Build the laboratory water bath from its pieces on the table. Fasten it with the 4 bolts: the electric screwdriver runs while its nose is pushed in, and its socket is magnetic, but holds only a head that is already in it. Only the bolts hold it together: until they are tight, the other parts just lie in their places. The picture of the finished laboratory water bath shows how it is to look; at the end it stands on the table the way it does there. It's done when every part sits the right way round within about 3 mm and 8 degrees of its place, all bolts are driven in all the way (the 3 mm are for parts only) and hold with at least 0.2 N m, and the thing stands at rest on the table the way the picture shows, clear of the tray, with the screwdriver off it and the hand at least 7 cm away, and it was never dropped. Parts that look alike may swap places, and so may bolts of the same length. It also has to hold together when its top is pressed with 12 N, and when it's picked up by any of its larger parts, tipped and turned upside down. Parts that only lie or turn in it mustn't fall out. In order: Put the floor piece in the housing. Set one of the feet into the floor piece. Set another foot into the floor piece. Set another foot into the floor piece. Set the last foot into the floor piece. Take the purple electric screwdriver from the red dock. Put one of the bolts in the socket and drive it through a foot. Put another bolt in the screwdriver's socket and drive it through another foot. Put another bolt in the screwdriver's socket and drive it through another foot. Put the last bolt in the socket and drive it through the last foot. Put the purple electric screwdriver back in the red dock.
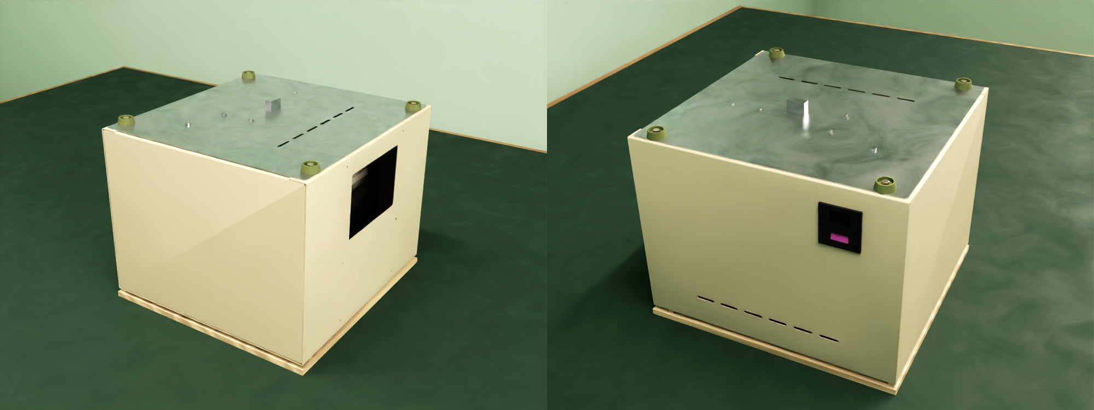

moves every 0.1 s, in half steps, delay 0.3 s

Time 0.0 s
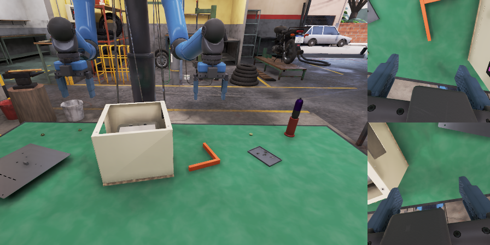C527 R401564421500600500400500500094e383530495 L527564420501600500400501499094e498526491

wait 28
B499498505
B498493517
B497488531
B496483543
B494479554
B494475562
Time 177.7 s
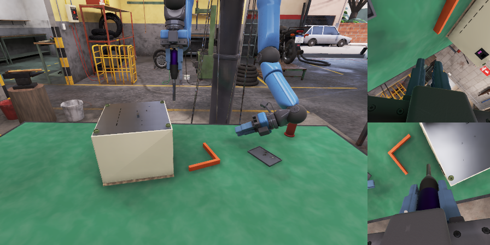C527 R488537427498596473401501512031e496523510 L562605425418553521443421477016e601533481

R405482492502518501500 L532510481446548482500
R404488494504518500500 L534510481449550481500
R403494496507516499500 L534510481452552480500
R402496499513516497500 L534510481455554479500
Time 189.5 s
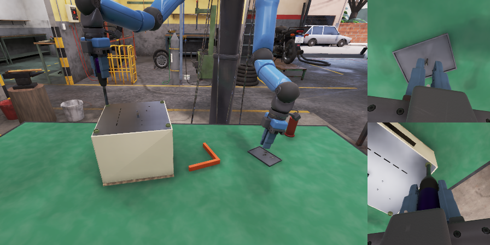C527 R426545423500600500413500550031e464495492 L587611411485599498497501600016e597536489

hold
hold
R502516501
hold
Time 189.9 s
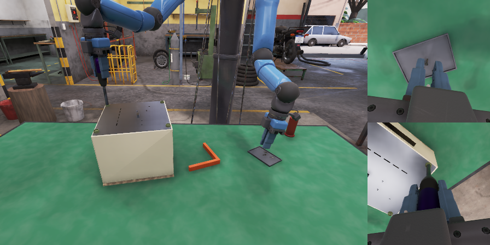C527 R426545423500600500413500550031e464495492 L587611411485599498497501600016e597536489

hold
R500516500
hold
hold
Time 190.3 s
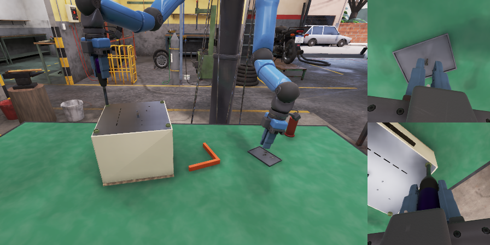C527 R426545423499600500413500550031e464496492 L587611411485599498497501600016e597536489

hold
R500518500
hold
hold
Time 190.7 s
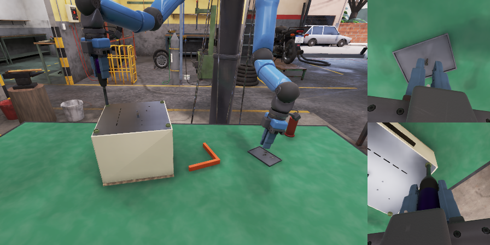C527 R426545423500600500413500550031e464495492 L587611411485599498497501600016e597536489

R500516500
hold
hold
R502516501
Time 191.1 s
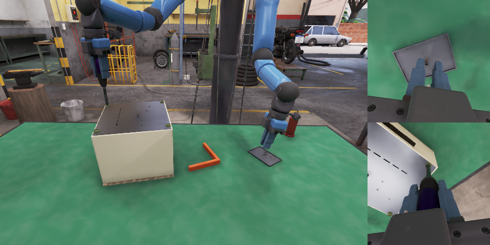C527 R426545423500600500413500550031e464495492 L587611411485599498497501600016e597536489

hold
hold
R500516500
hold
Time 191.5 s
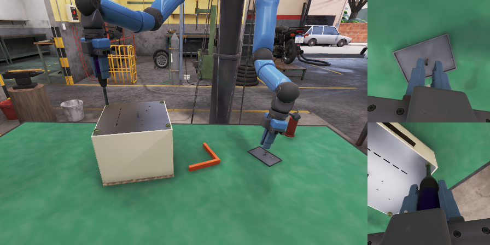C527 R426545423499600500413500550031e464496492 L587611411485599498497501600016e597536489

R500518500
hold
hold
R502516501
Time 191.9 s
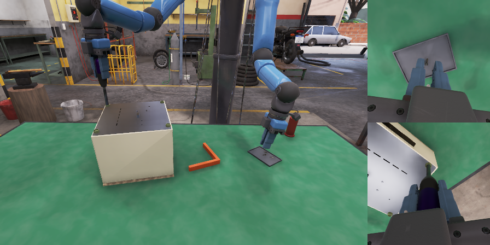C527 R426545423500600500413500550031e464495492 L587611411485599498497501600016e597536489

hold
hold
hold
hold
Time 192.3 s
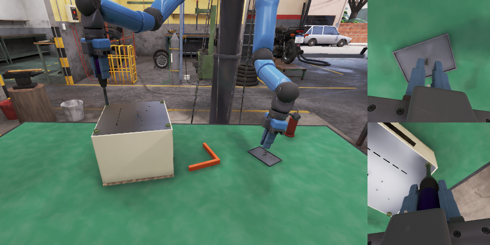C527 R426545423499600500413500549031e464496492 L587611411485599498497501600016e597536489

R500516500
hold
hold
hold
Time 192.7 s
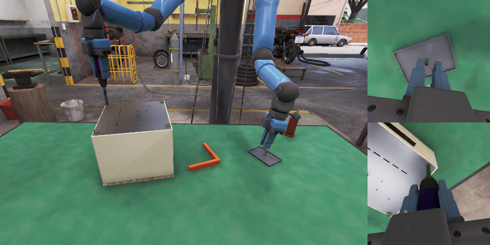C527 R426545423500600500413500549031e464495492 L587611411485599498497501600016e597536489

hold
hold
hold
hold
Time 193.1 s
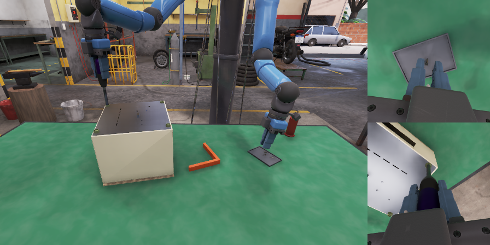C527 R426545423500600500413500550031e464495492 L587611411485599498497501600016e597536489

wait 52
L499500497500500500496
R502508501 L499502497
R504498500 L499504497
R513484502 L498506499500500500506
R528470503499498497500 L500506500
R556458504496492498500 L502506501
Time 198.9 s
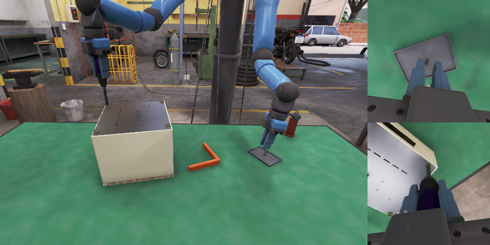C527 R426544423499600500414499550031e464496492 L587612411485599498497501600012e597536489

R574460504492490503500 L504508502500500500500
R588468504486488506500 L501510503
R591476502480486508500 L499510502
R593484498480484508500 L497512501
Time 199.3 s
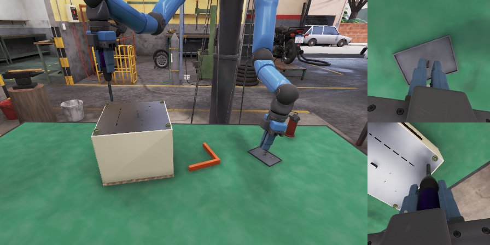C527 R434539423499600497412500547031e468500493 L587613410485599498497501600012e597536489

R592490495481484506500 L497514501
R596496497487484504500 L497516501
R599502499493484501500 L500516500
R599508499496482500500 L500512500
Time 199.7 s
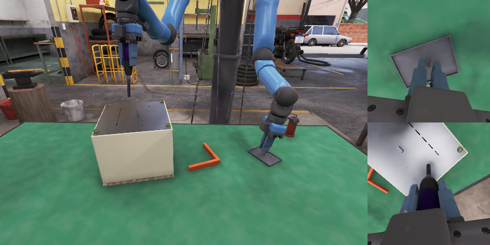C527 R454534423494598483407501537031e479512499 L586616411485599499497501600012e597536488

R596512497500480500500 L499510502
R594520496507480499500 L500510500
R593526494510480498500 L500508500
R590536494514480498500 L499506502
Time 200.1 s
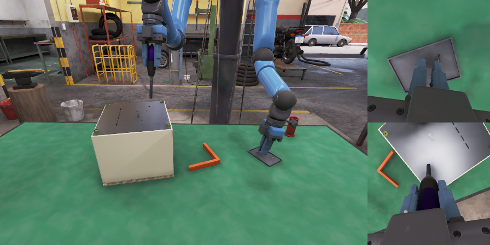C527 R476535422495597477403501524031e490518504 L586619411485599499497501600012e597535487

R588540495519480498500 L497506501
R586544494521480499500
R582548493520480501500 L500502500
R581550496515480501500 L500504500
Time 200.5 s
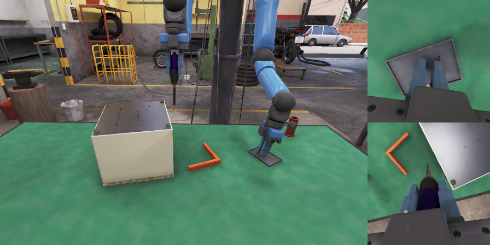C527 R496542421499599486400500509031e498518502 L586621411485599499497501600012e596535486

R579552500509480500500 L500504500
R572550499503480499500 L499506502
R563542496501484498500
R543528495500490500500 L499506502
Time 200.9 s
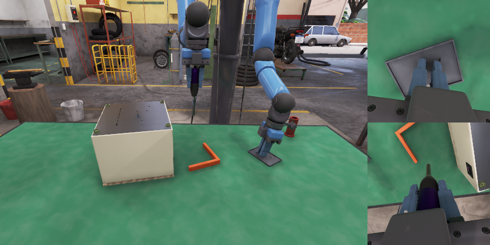C527 R517555419500600500400500491031e508513497 L586622410485599499497501600012e596535486

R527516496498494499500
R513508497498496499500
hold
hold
